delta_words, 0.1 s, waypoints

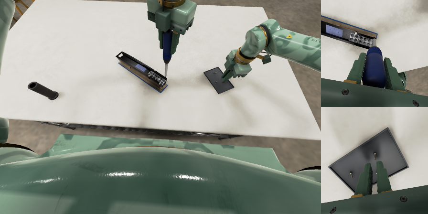R 324 449 332, 0 100 -1, 7 -1 -100, 10. L 25 258 314, 0 100 0, 83 0 -56, 32. Base. Camera 490, 0 93 36, 100 0 0

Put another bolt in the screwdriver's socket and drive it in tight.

R left 1 ccw 1 open 1 L up 1 cw 1 close 32 B500499500
